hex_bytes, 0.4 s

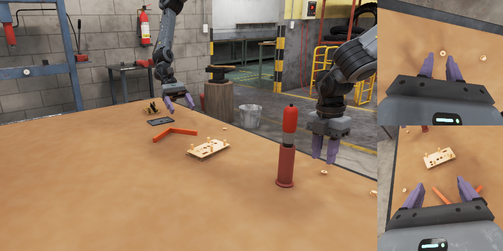R -38 287 1023, 38 57 -73, -89 0 -46, 80. L 365 346 670, 0 100 0, 54 0 -84, 32. Base. Camera 400, -1 33 94, 100 4 0

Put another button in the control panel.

800800800800800800262802851888800800800A7C800800800
